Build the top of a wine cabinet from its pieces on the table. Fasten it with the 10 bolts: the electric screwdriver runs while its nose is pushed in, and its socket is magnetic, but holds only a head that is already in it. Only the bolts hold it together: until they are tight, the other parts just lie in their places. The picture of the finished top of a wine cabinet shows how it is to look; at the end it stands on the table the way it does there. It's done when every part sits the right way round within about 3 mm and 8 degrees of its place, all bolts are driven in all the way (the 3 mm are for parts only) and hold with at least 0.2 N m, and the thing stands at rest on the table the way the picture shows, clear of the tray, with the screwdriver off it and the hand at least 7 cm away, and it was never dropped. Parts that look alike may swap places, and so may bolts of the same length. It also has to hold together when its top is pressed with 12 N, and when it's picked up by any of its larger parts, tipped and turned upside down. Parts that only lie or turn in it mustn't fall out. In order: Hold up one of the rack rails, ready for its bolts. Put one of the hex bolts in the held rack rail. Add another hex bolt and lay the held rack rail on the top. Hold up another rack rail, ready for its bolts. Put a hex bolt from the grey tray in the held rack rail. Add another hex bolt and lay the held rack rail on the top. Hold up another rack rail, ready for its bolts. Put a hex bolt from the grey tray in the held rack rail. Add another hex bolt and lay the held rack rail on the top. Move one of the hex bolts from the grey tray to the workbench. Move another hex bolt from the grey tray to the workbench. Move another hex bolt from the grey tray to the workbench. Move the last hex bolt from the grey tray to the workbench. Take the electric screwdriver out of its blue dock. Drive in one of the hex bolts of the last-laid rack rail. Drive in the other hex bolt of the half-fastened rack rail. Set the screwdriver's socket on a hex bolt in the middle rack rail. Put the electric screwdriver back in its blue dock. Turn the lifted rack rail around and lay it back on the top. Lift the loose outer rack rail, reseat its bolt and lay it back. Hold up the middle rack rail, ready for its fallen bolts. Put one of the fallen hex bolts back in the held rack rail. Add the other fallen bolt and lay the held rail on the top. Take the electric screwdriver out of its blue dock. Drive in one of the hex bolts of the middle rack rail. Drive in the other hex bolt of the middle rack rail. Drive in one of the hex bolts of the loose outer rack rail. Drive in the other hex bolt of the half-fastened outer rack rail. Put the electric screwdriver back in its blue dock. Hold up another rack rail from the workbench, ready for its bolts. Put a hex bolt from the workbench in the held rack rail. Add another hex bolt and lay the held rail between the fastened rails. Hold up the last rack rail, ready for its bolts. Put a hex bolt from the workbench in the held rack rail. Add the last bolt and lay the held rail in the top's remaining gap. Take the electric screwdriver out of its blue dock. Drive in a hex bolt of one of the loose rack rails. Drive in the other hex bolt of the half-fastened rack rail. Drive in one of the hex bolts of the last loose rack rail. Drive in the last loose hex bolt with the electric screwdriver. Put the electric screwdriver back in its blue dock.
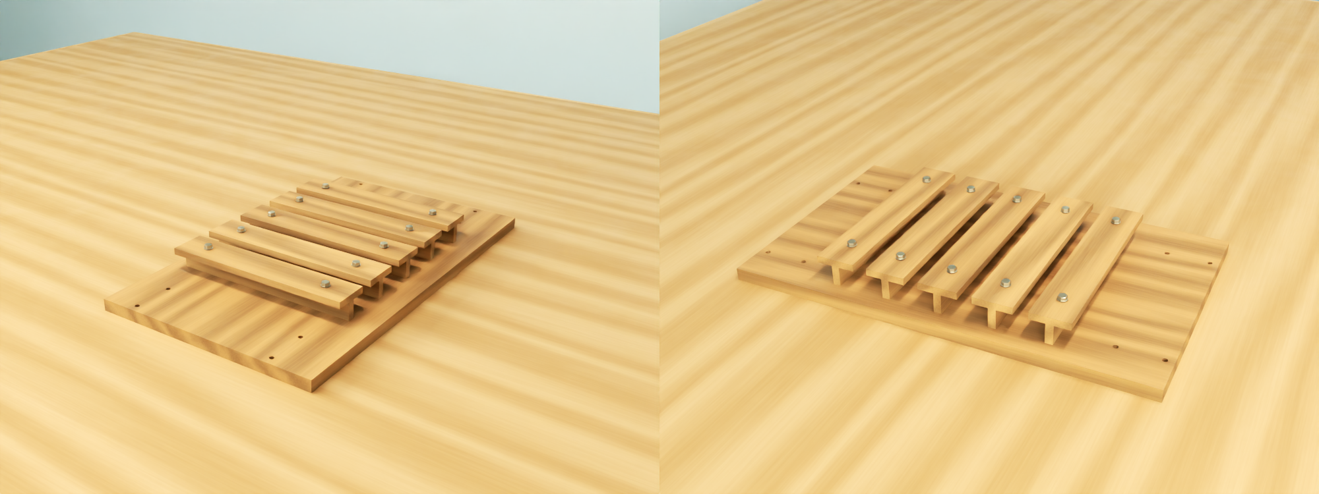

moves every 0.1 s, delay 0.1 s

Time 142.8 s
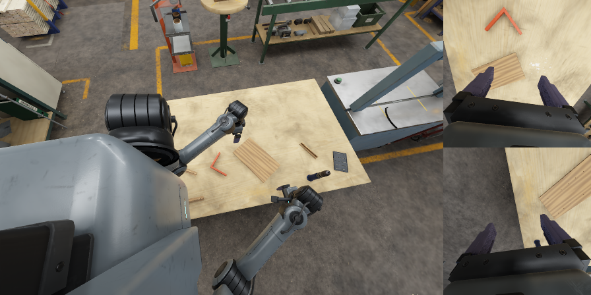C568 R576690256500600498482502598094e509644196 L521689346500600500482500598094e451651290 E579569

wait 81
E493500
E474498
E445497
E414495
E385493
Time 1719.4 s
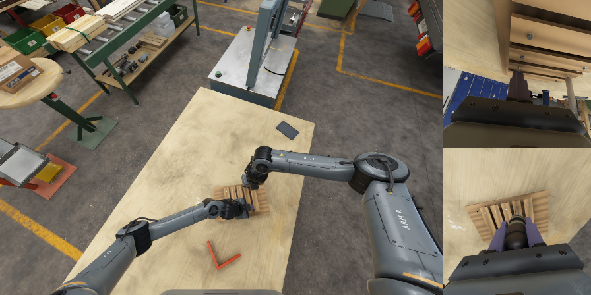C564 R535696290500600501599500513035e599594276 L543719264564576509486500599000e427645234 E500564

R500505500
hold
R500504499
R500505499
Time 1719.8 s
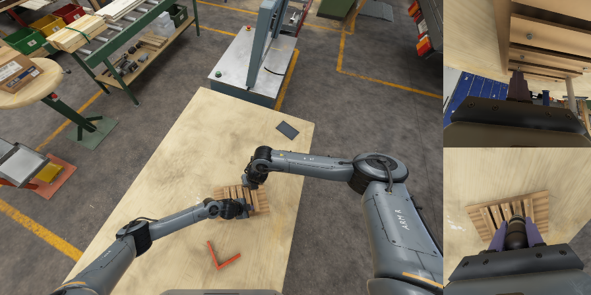C564 R535696290500600500599500513035e599594276 L543719264564576509486500599000e427645234 E500564

hold
R500505499
hold
hold
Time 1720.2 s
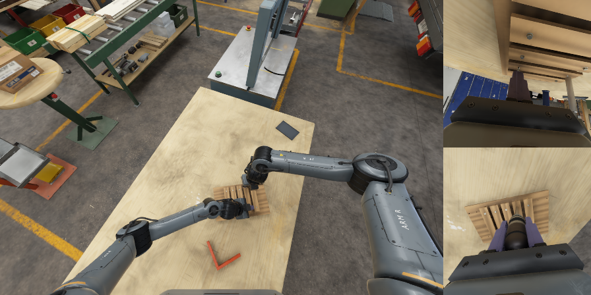C564 R535697290500600500599500513035e599594276 L543719264564576509486500599000e427645234 E500564

hold
hold
hold
R500505499
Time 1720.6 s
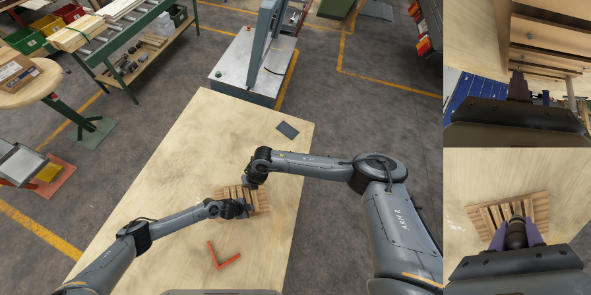C564 R535697290500600501599500513035e599594276 L543719264564576509486500599000e427645234 E500564

hold
R500505499
hold
R500506499
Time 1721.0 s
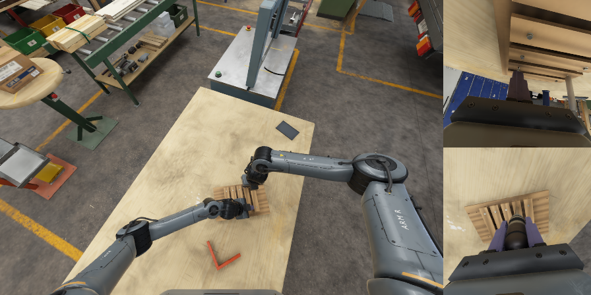C564 R535697290500600500599500513035e599594276 L543719264564576509486500599000e427645234 E500564

hold
hold
hold
R500505499
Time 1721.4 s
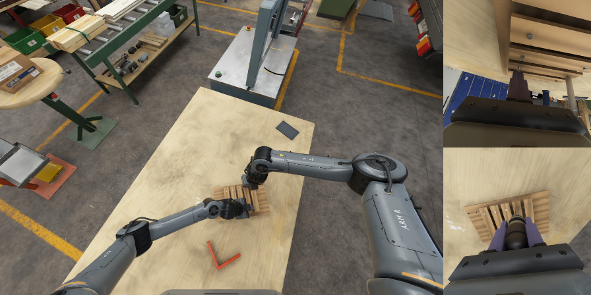C564 R535697290500600500599500513035e599594276 L543719264564576509486500599000e427645234 E500564

R500505499
hold
hold
R500505499
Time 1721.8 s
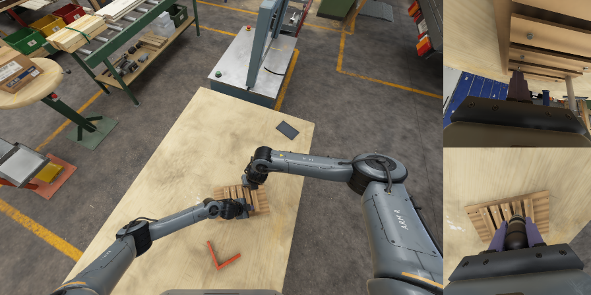C564 R535697290500600500599500513035e599594276 L543719264564576509486500599000e427645234 E500564

R500506499
hold
R500505499
hold
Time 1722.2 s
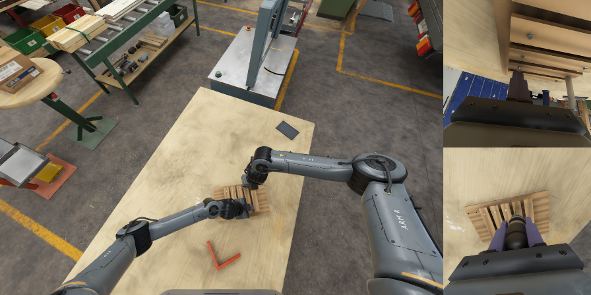C564 R535697290500600500599500513035e599595276 L543719264564576509486500599000e427645234 E500564

R500505499
hold
R500506499
hold
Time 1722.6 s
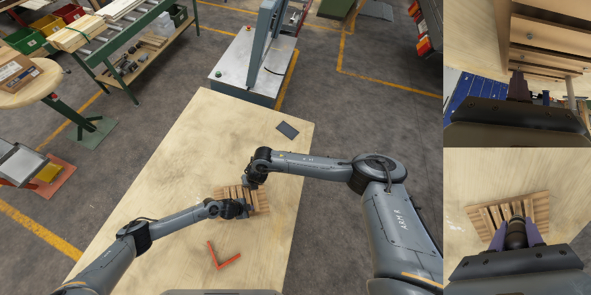C564 R535698290500600500599500513035e599595276 L543719264564576509486500599000e427645234 E500564

hold
R500505499
hold
hold
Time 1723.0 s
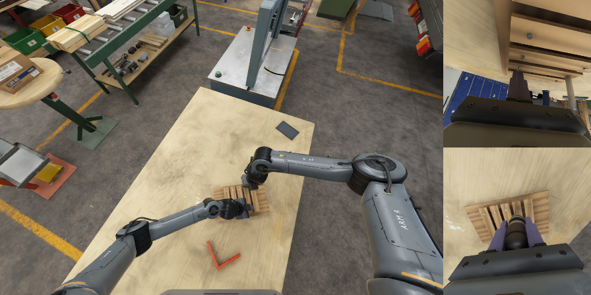C564 R535698290500600500599500513035e599595276 L543719264564576509486500599000e427645234 E500564

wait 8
R500504499
R500501499
R500497499
R500494499
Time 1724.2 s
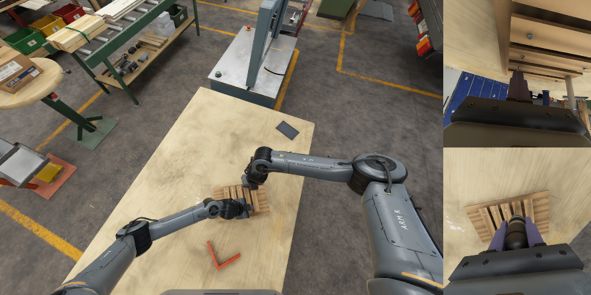C564 R535697290500600501599500513035e599594276 L543719264564576509486500599000e427645234 E500564

R502491498
R506486497
R516488494 L498504499
R523493490 L499502499
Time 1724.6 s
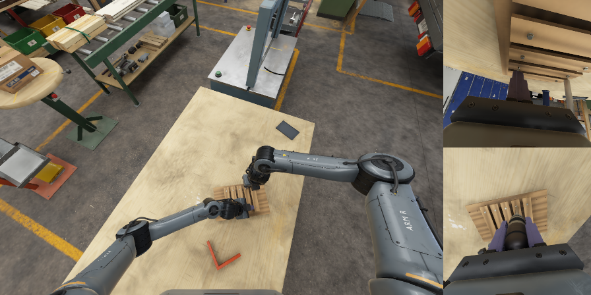C564 R537693289499600501599501513035e603592274 L543719264564576509486500599000e427645234 E500564

R524497485 L500498500
R519500482 L500493502
R512500481 L500490509
R506499480 L498491516
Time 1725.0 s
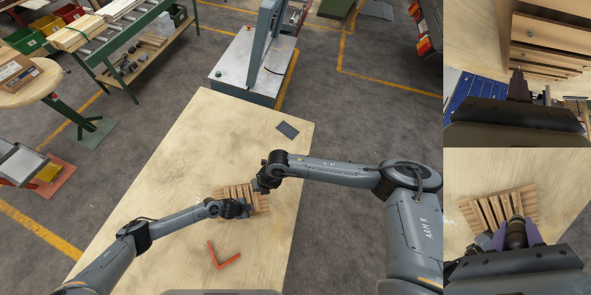C564 R547692282499600501599500513035e612591268 L543717264564577509486500599000e427645235 E500564

R503499479 L497495524
R502500479 L497500527
R499500480 L498505523
R494500481 L498509515
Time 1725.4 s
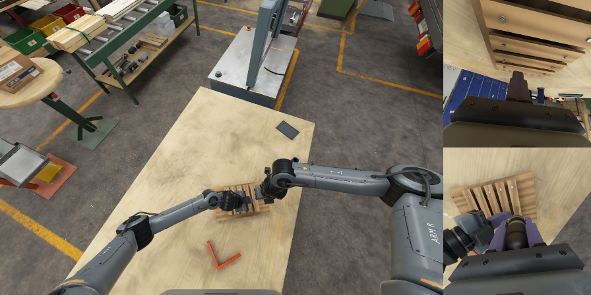C564 R548691273499600501599500513035e615592266 L542715275564577509486500599000e429643240 E500564

R486500482 L499510507
R481500483 L500508502
R482501486e484506510 L500506501
R486503490 L499506500
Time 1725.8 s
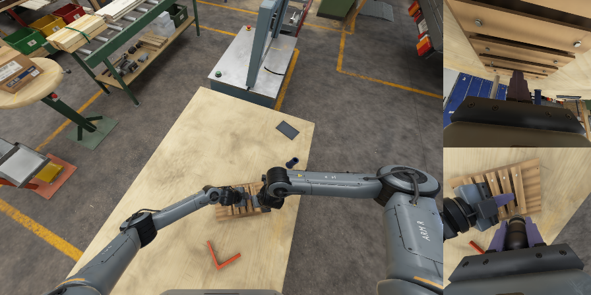C564 R542692265499600501599500513035e609595269 L541719277564577509487500599000e431643240 E500564

R491503495 L500505500
R497503498 L500504499
R500501500 L499504499
R500500500 L499504499
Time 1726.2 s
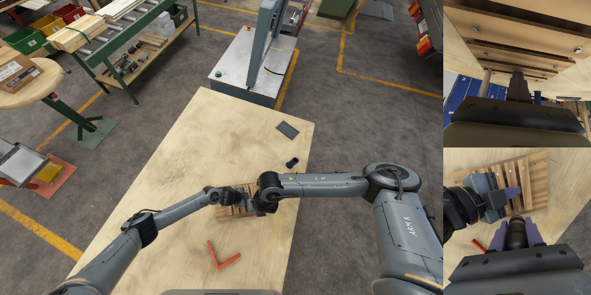C564 R539693263499600501599500513035e607597270 L541721277564577509486500599000e431643240 E500564

L498504499
L498506498
hold
L497507498
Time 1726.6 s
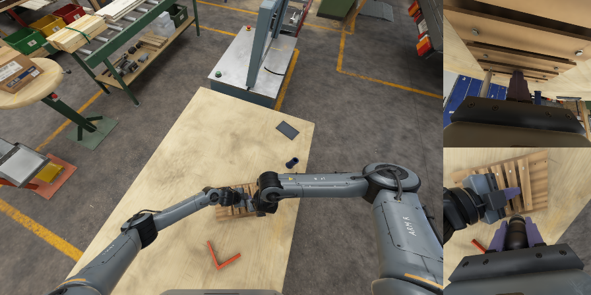C564 R538694263499600501599500513035e607597270 L541722277564576509487500599000e431643240 E500564

hold
hold
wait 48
R500501500
R500502500
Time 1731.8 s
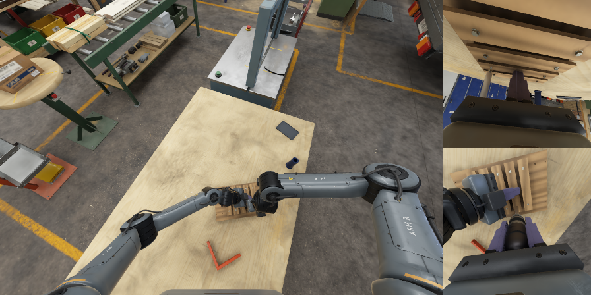C564 R538694263499600501599500513035e607597270 L541722277565576509487500599000e430643240 E500564

R500502499
R499501499
R499501499
R500502499
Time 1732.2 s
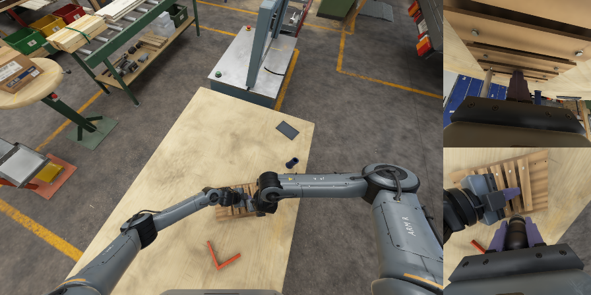C564 R538695263500600501599500513035e606597270 L541722277565576509487500599000e430643240 E500564

R500502499
R500501500
R499502500
R499503500
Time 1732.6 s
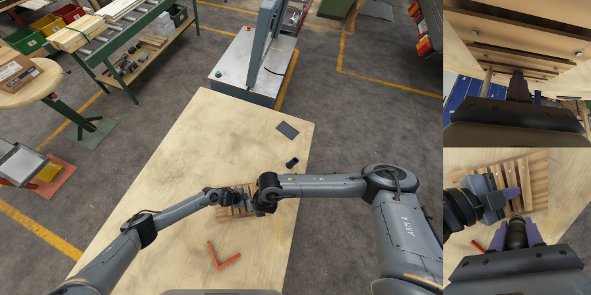C564 R538695263500600501599500513035e606598270 L541722277565576509487500599000e430643240 E500564

hold
R500502499
hold
hold
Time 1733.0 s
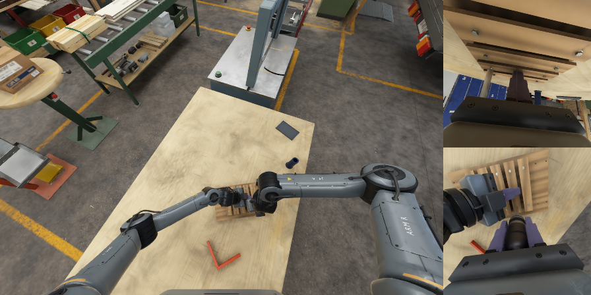C564 R538695263500600501599500513035e606598270 L541722277565576509487500599000e430643240 E500564

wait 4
R500503499
hold
hold
hold
